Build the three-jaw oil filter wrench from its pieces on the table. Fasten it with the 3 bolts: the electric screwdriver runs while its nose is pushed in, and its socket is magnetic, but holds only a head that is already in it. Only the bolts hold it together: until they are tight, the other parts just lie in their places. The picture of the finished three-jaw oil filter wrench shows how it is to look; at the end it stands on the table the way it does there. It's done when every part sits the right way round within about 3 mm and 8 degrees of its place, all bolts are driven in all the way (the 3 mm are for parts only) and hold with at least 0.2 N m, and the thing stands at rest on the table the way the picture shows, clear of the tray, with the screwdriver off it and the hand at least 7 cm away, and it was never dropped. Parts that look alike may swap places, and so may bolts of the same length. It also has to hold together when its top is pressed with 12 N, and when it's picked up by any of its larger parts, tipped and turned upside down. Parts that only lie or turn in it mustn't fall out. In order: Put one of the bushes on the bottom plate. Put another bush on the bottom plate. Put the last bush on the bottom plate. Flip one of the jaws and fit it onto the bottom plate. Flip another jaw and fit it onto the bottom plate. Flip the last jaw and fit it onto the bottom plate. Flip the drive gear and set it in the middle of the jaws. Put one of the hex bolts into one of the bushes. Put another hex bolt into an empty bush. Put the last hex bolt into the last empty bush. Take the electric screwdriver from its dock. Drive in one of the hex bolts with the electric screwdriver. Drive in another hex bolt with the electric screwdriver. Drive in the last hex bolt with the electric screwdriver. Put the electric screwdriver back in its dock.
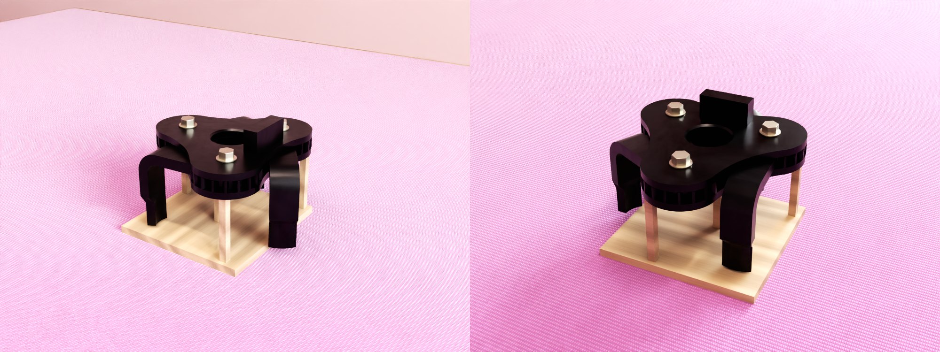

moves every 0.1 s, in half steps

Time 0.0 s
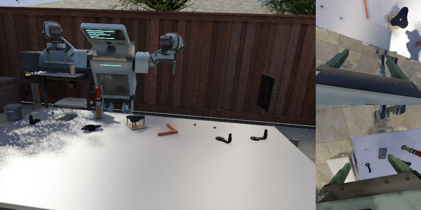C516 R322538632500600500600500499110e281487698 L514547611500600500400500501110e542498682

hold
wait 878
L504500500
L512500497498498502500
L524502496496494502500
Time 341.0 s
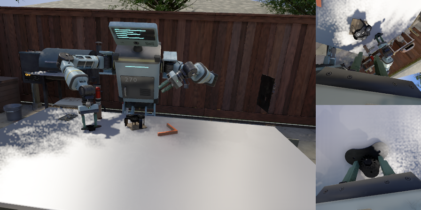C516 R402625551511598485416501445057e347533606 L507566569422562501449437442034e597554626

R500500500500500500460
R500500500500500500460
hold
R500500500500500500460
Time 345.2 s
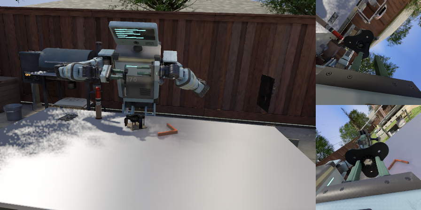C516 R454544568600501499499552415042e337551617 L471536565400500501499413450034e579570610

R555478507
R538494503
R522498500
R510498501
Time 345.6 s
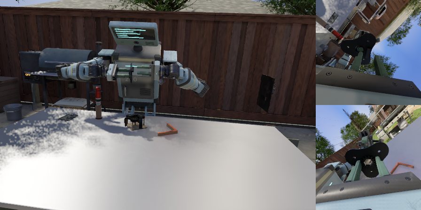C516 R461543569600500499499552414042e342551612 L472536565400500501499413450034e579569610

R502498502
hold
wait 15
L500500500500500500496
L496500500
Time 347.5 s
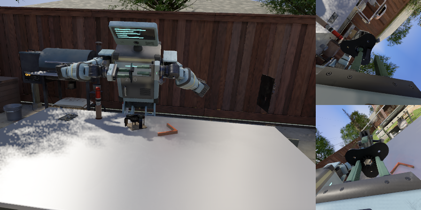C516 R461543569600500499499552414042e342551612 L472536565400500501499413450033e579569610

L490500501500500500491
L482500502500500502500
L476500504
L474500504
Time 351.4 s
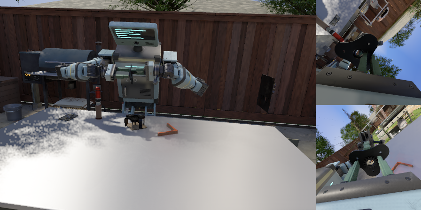C516 R458543569600500499499552415054e341551613 L463540565400507501493413450010e575567606

R442504503 L496552502501500464500
R428512509 L498566500500500454500
R421526513498498502495e459502556 L498578500499500446500
R417538518491496509500 L496582498501500444500
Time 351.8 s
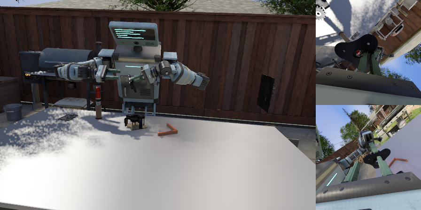C516 R442547571600502500499551414049e333552623 L462555565410543501462421451010e576556603

R417548520485496515494 L496582498501498442500
R420552521484496518500 L498580498501498442500
R422552523483494516496 L500578500499500444500
R420554523485494515500 L500578502499500444500e445456465
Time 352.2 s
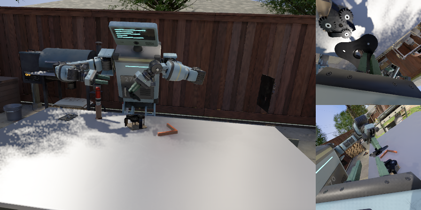C516 R425558576599514502496539408041e325550636 L462574565436577500433445451010e568547596

R420556523487494515497 L500576500501500442500
R418554524487494515500 L504570502501500442500
R418554522485494515496 L506564501501500442500
R420554521485494515500 L506556499499500444500
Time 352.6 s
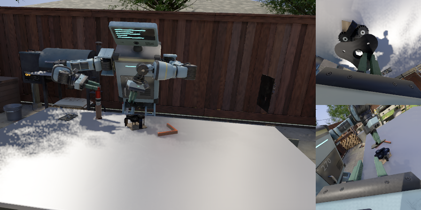C516 R407570580597525504496529404034e321548647 L462589565475597500416479451010e552539588

R422554521487492515497 L506550499499500450500
R424552521487492515500 L504546502501500462500e435488488
R430548521489494513497 L500544502500500476500
R441540517491494511500 L498548500
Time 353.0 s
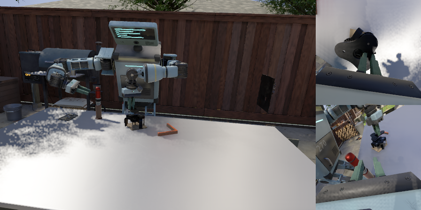C516 R390581585594535506498520402028e319545654 L463600565500600499413500451010e538537585

R455534514493494509500 L496550502
R473522511495496507500 L498534502
R484512505 L500518502
hold
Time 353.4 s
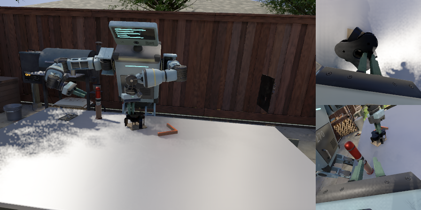C516 R385585587592539507500517401028e319545656 L462607565500600499413499451010e537542585

L500500500
R500500500
hold
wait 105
L502500500502498498500
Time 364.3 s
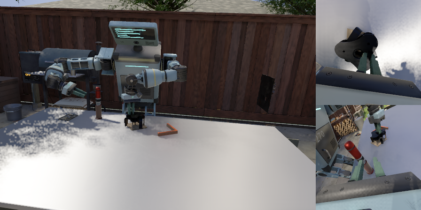C516 R385585587592539507500517401028e319545656 L462607565500600499413499451010e537542585

L502502498502496498500
L502504498500496500500
L502504500
L502502500
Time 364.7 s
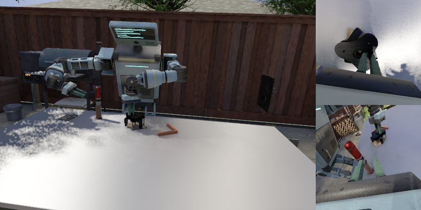C516 R385585587592539507500517401028e319545656 L463608565500600499414499449010e537543585

L500502500
hold
hold
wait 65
L500502500500498500500
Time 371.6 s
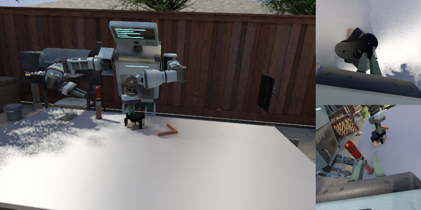C516 R385585587592539507500517401028e319545656 L463608565500600500414500449010e537543585

L500502502
hold
hold
hold
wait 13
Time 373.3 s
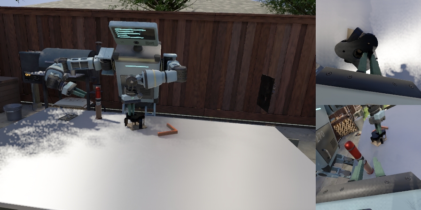C516 R385585587592539507500517401028e319545656 L463609565500600500415500448010e537543585

hold
hold
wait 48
L500498500
L500502500
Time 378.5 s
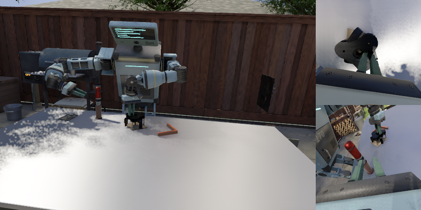C516 R385585587592539507500517401028e319545656 L463609565500600500415500448010e537543585

L500504500502502498500
L500506500
L498504500
L500502500500502500500
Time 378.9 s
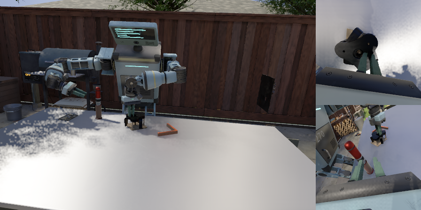C516 R385585587592539507500517401028e319545656 L463610565501600500414501449010e536544585

hold
hold
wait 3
L500498500500500500514
L500498500500500500511
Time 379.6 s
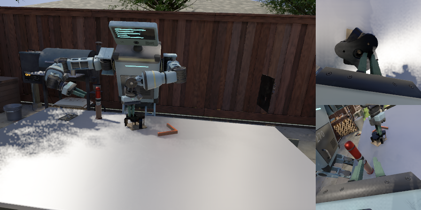C516 R385585587592539507500517401028e319545656 L463610565500600500414500449010e536544585

hold
hold
hold
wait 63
R496506500 L500494500
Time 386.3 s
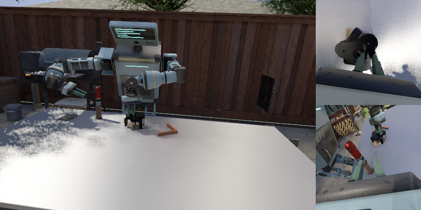C516 R385585587592539507500517401028e319545656 L463610565500600500414500449021e536544585

R488512503498498502500 L500482500
R476524506496496504500 L502466500e504474498
R465538509495496507500 L508450501
R451552515493496509500 L531442505
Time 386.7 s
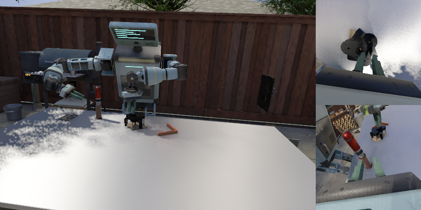C516 R379592588590542507502514401028e318546657 L464602565500600500414500450021e538539585

R441560515489494511500 L555438509
R435566518489492511500 L576446513
R431570518489492511500 L586452518
R430572521491492511500 L592456520e585474532
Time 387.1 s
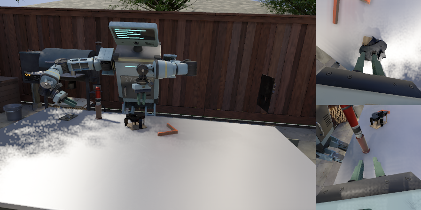C516 R364606592586550508506506400028e318547658 L481590568500600500414500449021e553533589

R433570518491490513500 L596458515
R443562515491492511500 L598460513
R455554514495494509500 L602464515
R469534511497496506500 L600458517
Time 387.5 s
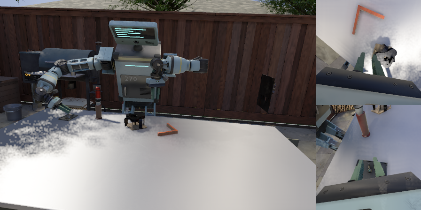C516 R353619595582556510511501401028e319549656 L502581572500600500414500449021e572530598

R480520506496496504500 L598460517e576482559
R490510503 L598462517
L598460517
L596458517
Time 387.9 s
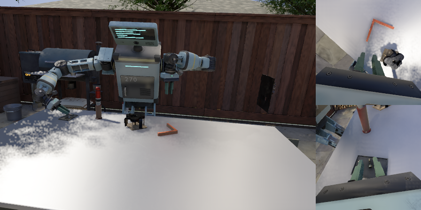C516 R351621596582557510513500401028e319550656 L524572575500600500414500450021e588527612

L594462516
L584468514
L569474512
L549482508
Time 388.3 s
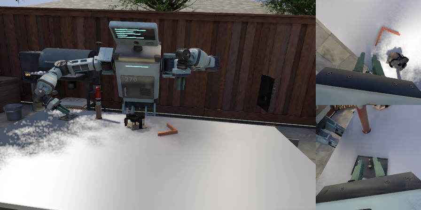C516 R351621596581557510513500401028e319550656 L541566578500600500414500450021e598528626

L528488503
L514494501
hold
L500500500
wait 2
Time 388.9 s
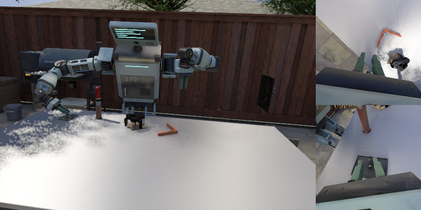C516 R351621596581557511513500401028e319550656 L543565579500600500414500450021e600528628

hold
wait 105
R500500500500500500495
R502502500
R504504500500500500485
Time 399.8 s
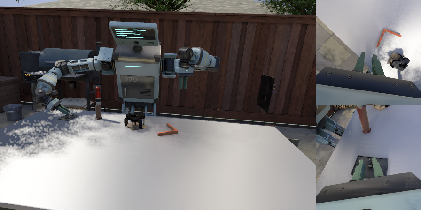C516 R351621596581557510513500401016e319550656 L543565579500600500414500449021e599528628

R510508501
R514510503500500502491
R512512501e500496496
R508512499500500500500 Le500494500
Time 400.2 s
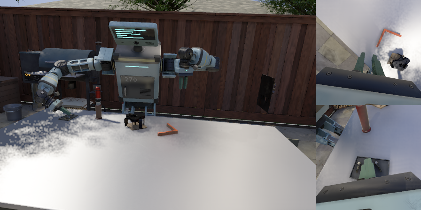C516 R354623596581558511513500401000e319550655 L543565579500600500414500449021e599528628

R506510497e501504494
R502514502 Le500494500
R502514504e500508502
R500504500500504500500 Le500492502
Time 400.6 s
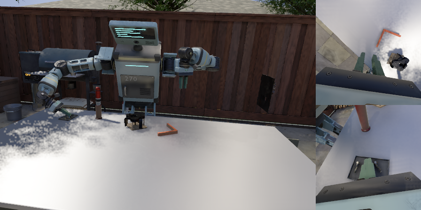C516 R354625596582557510512500401000e320551654 L543565579500600500414500450021e599528628

R500506504500504500500
R500506502500506502500
R500506502
R500504504500504500500
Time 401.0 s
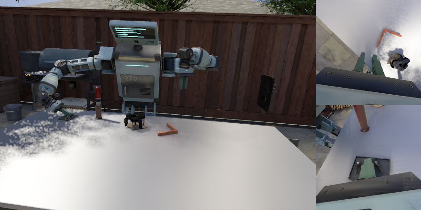C516 R354625596582557507509500400000e320550655 L543565579500600500414500450021e600527628

R500504504500506500500
R500504504500506502500
R500504504500506502500
hold
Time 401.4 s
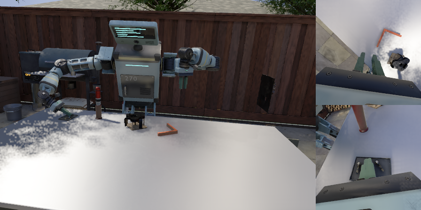C516 R354625597582557503504500400000e319549657 L543565579500600500414500450021e600527628

R500504502500504500500
R500504502500506502500
R500504504500506502500
R500504504500506500500
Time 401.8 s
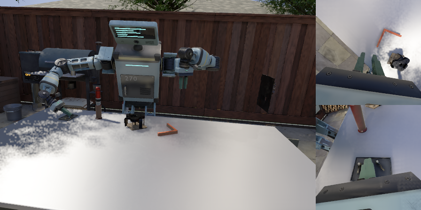C516 R354625597582557500500500400000e319548658 L543565579500600500414500449021e600527628

R500504504
R500504504502504502500
R500504502502506502500
R500502502500506500500
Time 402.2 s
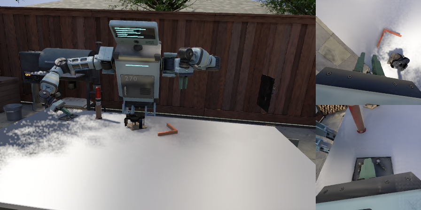C516 R354625598582557497497500400000e318547660 L543565579500600500414500449021e600527628

R500496504
R500490502500502502514
R498486500500500502509
R494486499500498500523
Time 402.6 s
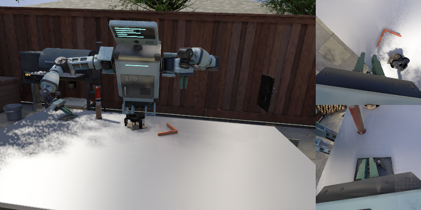C516 R354623598582558497496500400008e318545661 L543565579500600500414500449021e600527628

R488486499
R486486497500498500513
R490490497
R494494499
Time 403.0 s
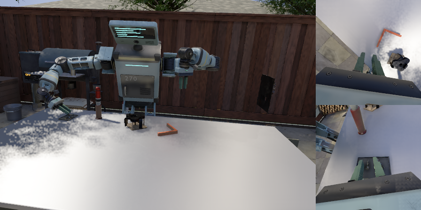C516 R352621598582558498497500400028e318544661 L543565579500600500414500449021e600527628

R496498500
hold
hold
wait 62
R500500500500500500503
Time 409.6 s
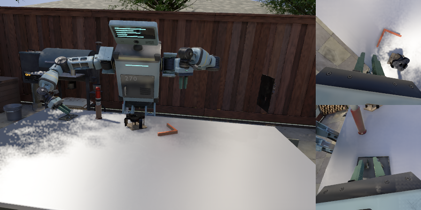C516 R351620598582557498497500400028e318544661 L543565579500600500414500449021e600527628

R500502500500504500500
R500504502500508500492
R500506504500516500500
R501510506500522500496
